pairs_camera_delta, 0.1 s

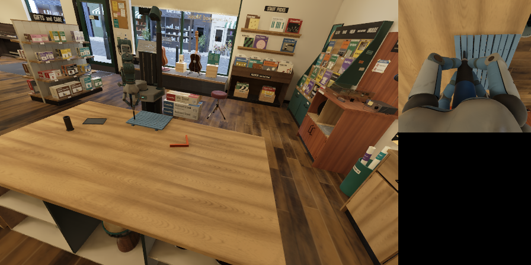R -513 -221 1284, -10 85 51, 85 -20 49, 25, tips 0 -23 156, 23 0 155, 0 22 156, -21 0 156. Base. Camera 695, 10 -85 -51

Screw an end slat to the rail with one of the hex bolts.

position x=+0 y=-3 z=-2 rotation rx=+0.1 ry=+0.0 rz=+0.0 grip=-15 thumb thumb_x=+1 thumb_y=+16 thumb_z=-9 index index_x=-32 index_y=-2 index_z=-22 middle middle_x=+5 middle_y=-23 middle_z=-13 ring ring_x=+20 ring_y=-2 ring_z=-11
